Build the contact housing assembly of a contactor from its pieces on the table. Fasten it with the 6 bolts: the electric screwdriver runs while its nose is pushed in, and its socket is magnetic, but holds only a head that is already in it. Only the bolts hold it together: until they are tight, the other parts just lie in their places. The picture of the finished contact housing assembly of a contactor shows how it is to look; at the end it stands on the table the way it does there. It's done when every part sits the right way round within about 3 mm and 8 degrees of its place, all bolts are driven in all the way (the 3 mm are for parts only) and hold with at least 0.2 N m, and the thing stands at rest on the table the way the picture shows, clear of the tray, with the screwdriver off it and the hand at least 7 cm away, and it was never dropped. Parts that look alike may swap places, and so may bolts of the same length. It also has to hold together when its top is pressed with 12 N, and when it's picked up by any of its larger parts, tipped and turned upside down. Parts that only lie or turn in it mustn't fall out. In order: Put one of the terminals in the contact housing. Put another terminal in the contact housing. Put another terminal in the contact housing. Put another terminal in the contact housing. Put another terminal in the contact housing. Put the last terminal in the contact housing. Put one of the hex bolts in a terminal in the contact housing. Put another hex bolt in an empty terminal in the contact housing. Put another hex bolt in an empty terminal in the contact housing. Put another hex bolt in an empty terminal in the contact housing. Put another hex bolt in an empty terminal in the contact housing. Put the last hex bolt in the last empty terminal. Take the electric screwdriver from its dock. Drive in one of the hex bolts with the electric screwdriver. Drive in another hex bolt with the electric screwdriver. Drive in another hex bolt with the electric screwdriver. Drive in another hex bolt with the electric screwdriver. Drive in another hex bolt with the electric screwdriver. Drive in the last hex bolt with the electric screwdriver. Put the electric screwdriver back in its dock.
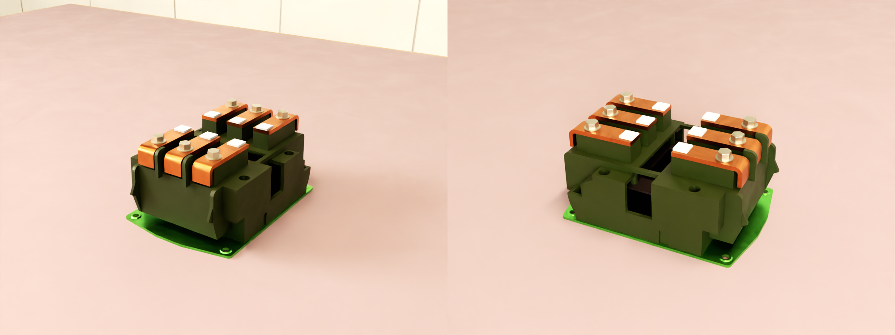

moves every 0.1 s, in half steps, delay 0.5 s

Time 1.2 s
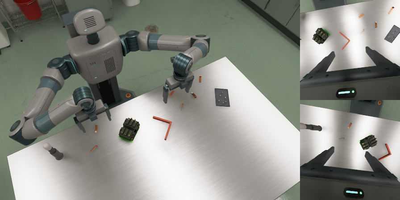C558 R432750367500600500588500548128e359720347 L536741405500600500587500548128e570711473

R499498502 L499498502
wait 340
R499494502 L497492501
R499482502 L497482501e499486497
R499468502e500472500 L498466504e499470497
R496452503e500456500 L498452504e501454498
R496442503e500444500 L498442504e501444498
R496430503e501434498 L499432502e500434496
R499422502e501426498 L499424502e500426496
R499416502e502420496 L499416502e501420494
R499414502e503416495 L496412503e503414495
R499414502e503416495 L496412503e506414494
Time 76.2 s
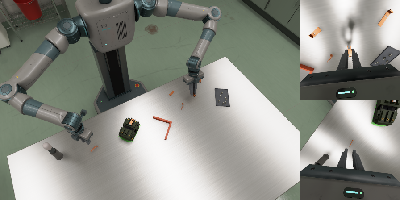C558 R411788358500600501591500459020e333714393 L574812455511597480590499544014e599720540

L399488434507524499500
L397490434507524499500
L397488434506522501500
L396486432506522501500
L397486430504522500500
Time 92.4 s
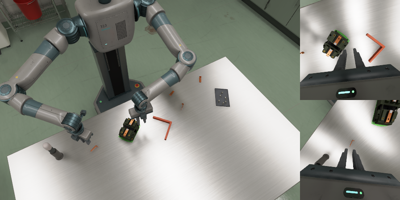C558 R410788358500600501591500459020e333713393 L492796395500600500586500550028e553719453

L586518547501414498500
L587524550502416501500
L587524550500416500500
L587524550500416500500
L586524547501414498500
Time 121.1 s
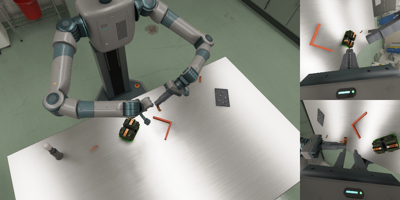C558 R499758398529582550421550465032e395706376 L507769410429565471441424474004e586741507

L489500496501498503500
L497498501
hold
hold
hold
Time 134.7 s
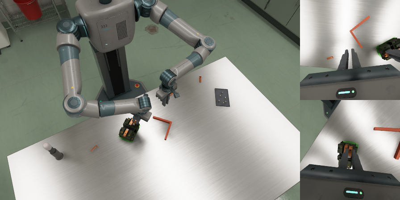C558 R477802397477597510589525462014e410720380 L525788421501600500427500432013e581724484

R497508501
R497508501
R497506501
R497504501
R497502501
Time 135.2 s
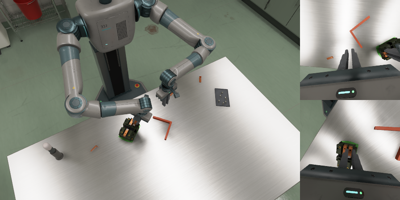C558 R478805397476597509589525461014e411721380 L525788421501600500427500432013e581724484

hold
R497502501
hold
hold
hold
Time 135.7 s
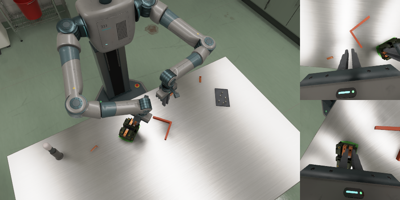C558 R477806397476597509589525461014e411722380 L525788421501600500427500432013e581724484

Re501510503
hold
hold
hold
hold
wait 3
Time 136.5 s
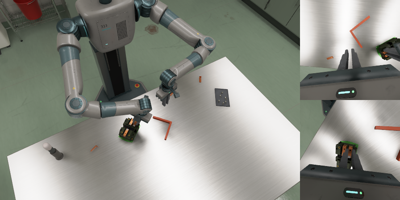C558 R477806397477597509589525462014e411723381 L525788421501600500427500432013e581725484

hold
hold
hold
R497500501498500499514
R497500501498500499505
R497498501
hold
R499494502
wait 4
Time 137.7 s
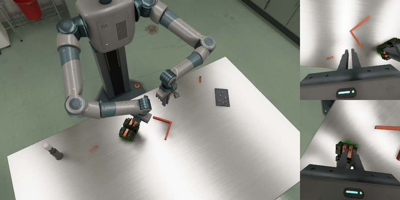C558 R477807397477597508589525461019e410723380 L525788421501600500427500432013e581724484

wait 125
R497490501
R498474499
R489458494500502500505
R474448486498504499500
R451452473497506496500
R427468458497508494500
R408484447495510493500
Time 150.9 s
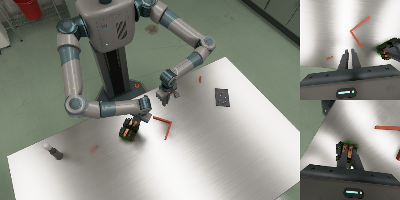C558 R477806397477597508589525461019e410722380 L525788421501600500427500432013e581724484

R400492441495512493500
R397496439496512491504
R394500440496512491500
R391506441496512491503
R391514441493512492500
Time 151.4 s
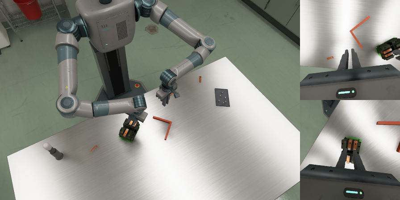C558 R468797391480598508588522458024e395716377 L525788421500600500427500432013e581724484

R393522442493514492500 L499498502
R397528442494514490500
R397532442496512491500
R398536440496512491505
R400540441495512493503e422498535
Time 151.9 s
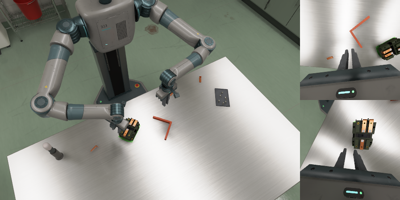C558 R445797377488599505585514449029e367715379 L524788421501600500427500432013e581724484

R402542442496512491500
R415546451495510493500
R441550466
R471544482497504496500
R490526492
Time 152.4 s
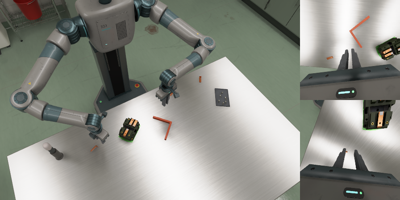C558 R422804364495600503580506440034e345715387 L524788421501600500427500432013e581724484

hold
hold
R500498504
hold
hold
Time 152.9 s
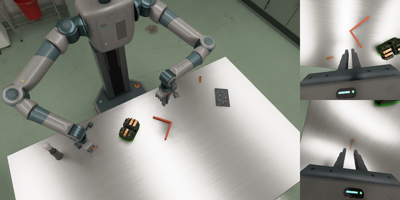C558 R408815355500600501577501436032e337717391 L524788421501600500427500432013e581724484

hold
hold
hold
hold
hold
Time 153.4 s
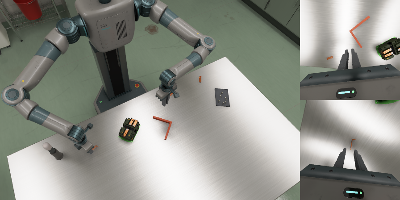C558 R408816355500600501576500435032e337717391 L524788421501600500427500432013e581724484

hold
R502500501499500502494
R504508502
R504514502497500501495
R504518502
R504516502498500499494
R502514501500500500500
R501512503
R501512503
R501510503
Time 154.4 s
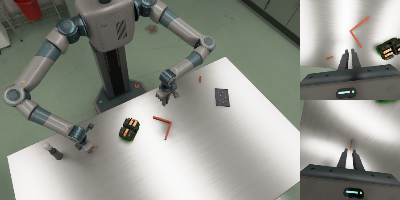C558 R408818355500600500576501435021e338718391 L524788421501600500427500432013e581724484

R501506503
R501502503500500500495
R501500503
R501498503500500500497
hold
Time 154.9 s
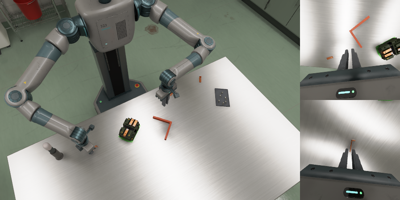C558 R409821355500600500576500435015e339720391 L524788421501600500427500432013e581724484

R501498503500500500497
hold
hold
R501498503498500499504
hold
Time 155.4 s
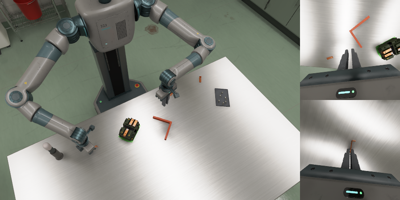C558 R409822355500600500576501435004e339720391 L524788421501600500427500432013e581724484

hold
hold
hold
hold
hold
hold
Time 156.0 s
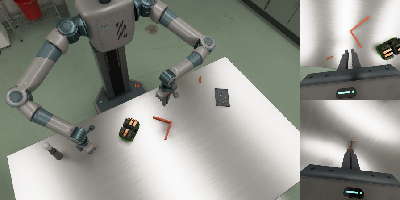C558 R409822355500600500576500435003e339720391 L524788421501600500427500432013e581724484

hold
hold
hold
hold
Re498542512
hold
hold
R497498501499500502500
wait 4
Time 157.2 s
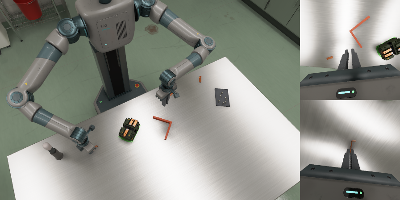C558 R409822355500600500576500435004e338725393 L524788421501600500427500432013e581724484

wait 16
R501494503 L497494501500502500503
R501478503500500500500 L487474491500506504500
R504460505501502498500 L475448479499510511508
R517442511506510494500 L460422465498514517500
R532434524510522490500 L451406457498516520505
R559432542518542480500 L447396451497520521500
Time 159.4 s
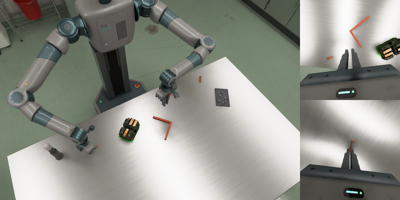C558 R408822355499600500576500435004e338725393 L524788421501600500427500432013e581724483

R584436555526556473500 L447392451497520521505
R601438565533566468500 L447390451497520521500
R609440568538568468500 L450402454497520521500
R609440567543568471500 L455446466498516517500
R611440568547568473500 L466488479499510511500
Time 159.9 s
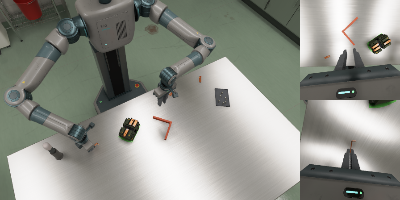C558 R413811358506600505568500426004e336722393 L516772413489599500421491440026e578718476

R612440566552566476500e516514495 L478510490499504506500
R612438566554562477500 L492508498498500504504
R609436567560560478500
R607434567563556480500
R605432566566554484500 L501498503
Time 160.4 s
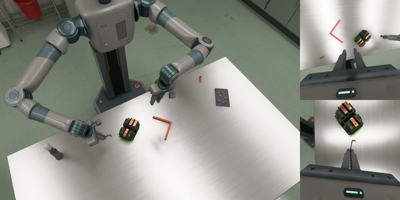C558 R436798372534591523524515404004e337724393 L505755403476597501415479451031e572712468

R603430566568550485500
R605432566571546486500
R604430564575542488500 L501498503500500500503
R604430564576536489500
R602432560577532492500e550542496 L501498503500500500495
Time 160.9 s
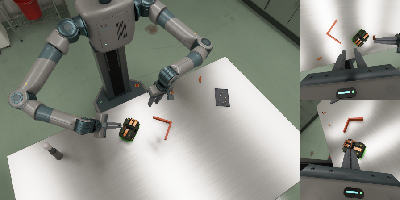C558 R460784386560570538486556418004e341728392 L504757403474597500416478451035e572713468

R598440558573528492500
R592450553563522493500
R580470546543514496500
R562486536524508497500
R537496525
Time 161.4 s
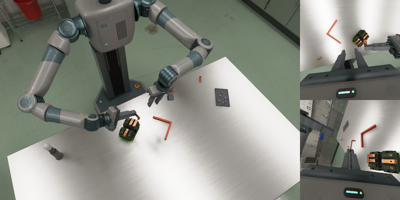C558 R483769400578540548473591468004e349736392 L504757403474597500416478451033e572713467

R516500513
hold
hold
hold
R501498503
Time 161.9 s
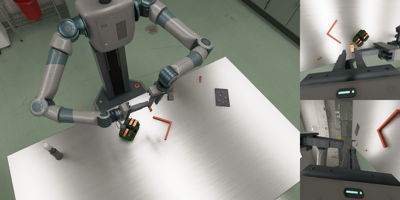C558 R500763409584522549474597501004e359744391 L504757402474597500416478451032e572713467

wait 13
L496502503500500500497
L492510502
L488518500502502501500
L488520500
L491518500502500501495
L495518502
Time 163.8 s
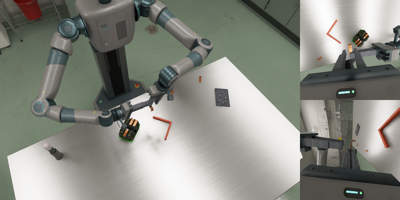C558 R500763409584522549474597501004e359744391 L504757403474597500416478451032e572713467

L496516503
L499514502
L501512503
L501510503
L501508503500500500503
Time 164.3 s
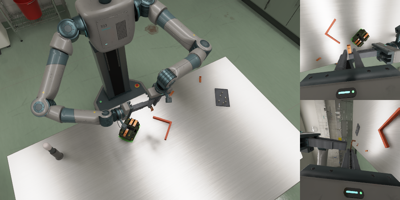C558 R500763409584522549474597501004e359744391 L502761402474597502415478452024e570715466

L501506503
L501504503500500500494
hold
L501500503500500500494
hold
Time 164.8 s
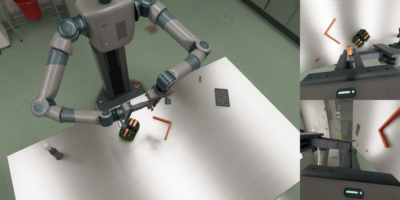C558 R500763409584522549474597501004e359744391 L502764402474597502415478451024e570717467

L501498503498500499495
hold
L500498504500500500495
hold
hold
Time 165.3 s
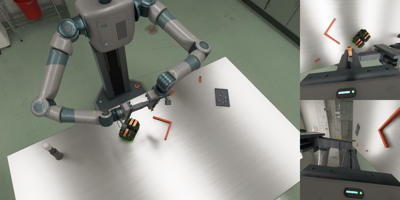C558 R500763409584522549474597501004e359744391 L502765402474597502415478451015e570717467

L499498502
hold
hold
Le501494498
hold
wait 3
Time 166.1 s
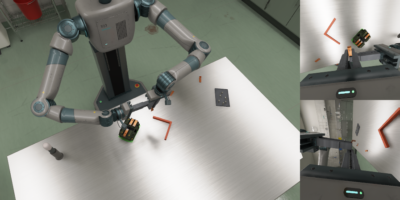C558 R500763409584522549474597501004e359744391 L502765402474597502415478451014e570717467

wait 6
R501498503500500500514
R501498503500500500509
hold
hold
hold
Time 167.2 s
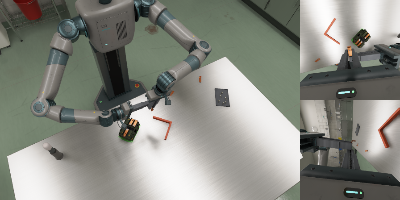C558 R500763409584522549474597501004e359744391 L502765402474597502415478451014e570716467

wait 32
R494496499
R480492491
R463490484
R451488480499500502500
R442494473496500507500 L492506498498508499500
R432502465491500513500 L480520487496518500500
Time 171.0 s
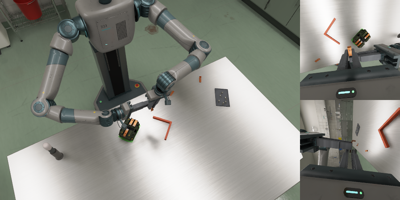C558 R500763409584522549474597501013e359744391 L502765402474597502415478451014e570716467

R420514454485500524500 L461540472494534499500
R407526445481500535500 L441556458491546500500
R397534439477500542500 L426566448489556499500
R391538441474498547500 L421572445488558500500
R391538441473498549500 L418572446488560500500
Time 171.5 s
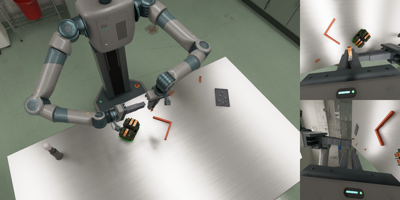C558 R489762403584526548471596499013e350739392 L500766401474597502413478455014e569717466

R391536441471498548500 L420572443486560501500
R391536441471500548500 L422572443486560501500
R391536441471500548500 L424574443487560502500
R393536442474500547500e489454499 L436572454490552501500
R391534441474500547500 L456568467493536501500
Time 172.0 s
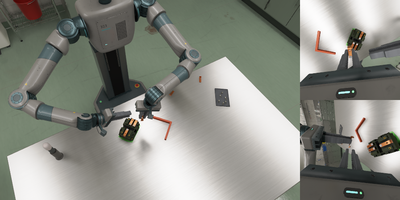C558 R467770390571557541444581484013e339722391 L485781390476597507403476494014e552723454

R392532439473500549500 L477552483494518499500
R393534442473500549500 L494532494496508500500
R393534442473500549500
R393532442471500548500
R400528445474500543500
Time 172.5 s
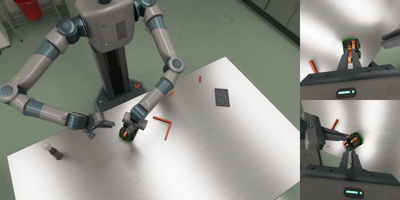C558 R442778376545585527420552470013e334711392 L470797378478597510410476536014e530727444

R414522453477498538500
R439516466485498528500
R468508483
hold
R499498502
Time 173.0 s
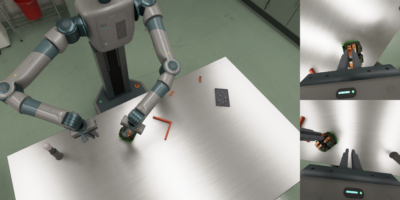C558 R419786363512599508408514464013e333707392 L469801377478597509411477539014e528729444

L500496504
hold
hold
hold
hold
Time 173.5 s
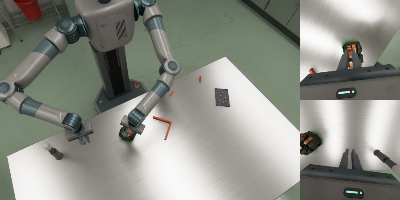C558 R411788358500600501407500462013e334707392 L469801377478597509411476539014e528729444

hold
L501498503
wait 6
L501498503
L501502503502498501500
L502508501
L502512501504498502500
L502512501
L502510501501500503500
L504510502
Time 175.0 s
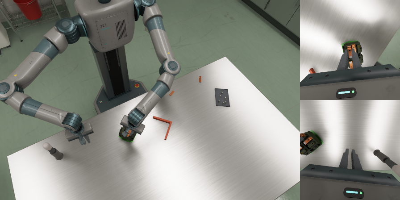C558 R411788358500600501407500462013e334707392 L469801377478597509411476539014e528729444

L503510504
L503508504500500500500
L500506504
L498504504
L500504504
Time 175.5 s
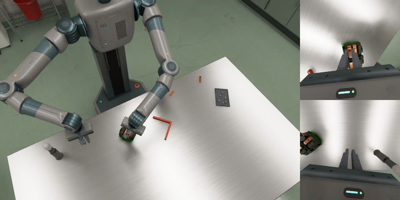C558 R411788358500600501407500462013e334707392 L469804377477597511411474538014e526730444

L500502504
hold
hold
hold
hold
